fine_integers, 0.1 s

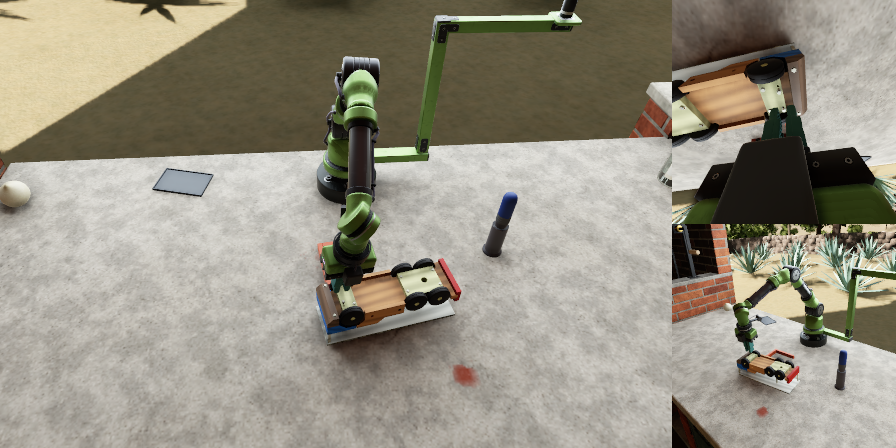R 457 -55 891, -17 -11 -98, 20 -98 8, 11. Camera 1060 -115 1685, -70 6 -71, 7 100 1
45688,-5462,89110,30190,2880,-2800,1102

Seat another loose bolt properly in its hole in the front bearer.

45686,-5465,89811,30237,990,-2661,1102
